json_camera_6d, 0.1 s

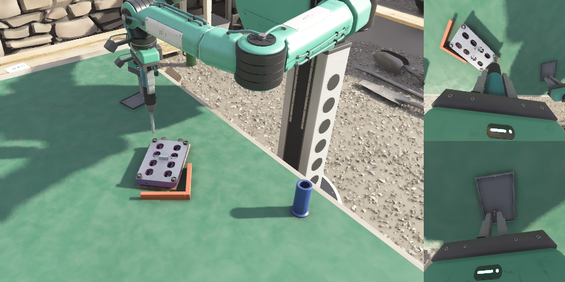R -249 -186 1489, -1 81 59, -78 -37 50, 12. L -179 -155 1121, 1 80 60, -43 -54 72, 34. Base. Camera 1527, 0 -80 -59
{"right": {"position": [-0.249, -0.186, 1.489], "rotation": [-0.626, 0.458, -0.631, -0.780, -0.375, 0.502], "gripper": 0.012}, "left": {"position": [-0.179, -0.155, 1.121], "rotation": [-0.902, 0.263, -0.343, -0.432, -0.537, 0.725], "gripper": 0.034}, "base": [0.000, 0.000, 0.000]}

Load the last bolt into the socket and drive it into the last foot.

{"right": {"position": [-0.251, -0.186, 1.487], "rotation": [-0.355, 0.557, -0.751, -0.935, -0.216, 0.281], "gripper": 0.012}, "left": {"position": [-0.179, -0.156, 1.120], "rotation": [-0.902, 0.262, -0.343, -0.432, -0.534, 0.727], "gripper": 0.024}, "base": [0.000, 0.000, 0.000]}
